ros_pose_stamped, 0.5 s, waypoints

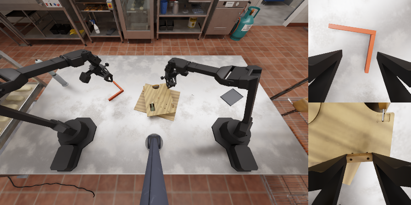R 391 -104 821, 1 -1 -100, 99 16 1, 33. L 379 300 902, 14 -12 -98, -64 -77 0, 48. Head 0 60. Camera -93 0 1412, 50 0 -87, 0 -100 0
right_pose: {position: {x: 0.3907, y: -0.1042, z: 0.8215}, orientation: {x: 0.650, y: 0.760, z: -0.001, w: 0.005}}
right_gripper: {position: 0.0334}
left_pose: {position: {x: 0.3789, y: 0.2996, z: 0.9015}, orientation: {x: 0.937, y: -0.337, z: 0.086, w: 0.031}}
left_gripper: {position: 0.0484}
head: {pan: 0.001, tilt: 1.046}

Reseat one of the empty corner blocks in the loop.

right_pose: {position: {x: 0.3912, y: -0.1036, z: 0.8160}, orientation: {x: 0.650, y: 0.760, z: 0.000, w: 0.005}}
right_gripper: {position: 0.0234}
left_pose: {position: {x: 0.3788, y: 0.2997, z: 0.9014}, orientation: {x: 0.937, y: -0.337, z: 0.085, w: 0.031}}
